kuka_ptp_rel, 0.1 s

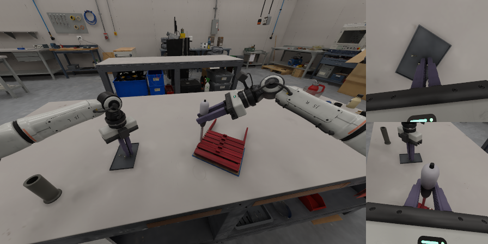R joints 81 39 -70 78 -60 62 -49, 587 -55 179, 15 81 -56, 98 -18 0, 30. L joints 82 44 -82 83 -96 92 87, 532 268 15, 0 0 -100, 75 -67 0, 6. Torso joints 232. Base. Camera 158 3 458, 82 3 -57, 4 -100 0

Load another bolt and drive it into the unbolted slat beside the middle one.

R: PTP_REL {A1 0.08, A2 -0.20, A3 0.05, A4 -0.46, A5 0.06, A6 0.21, A7 -0.19}
R: GRIP(19.5)
L: GRIP(6.5)
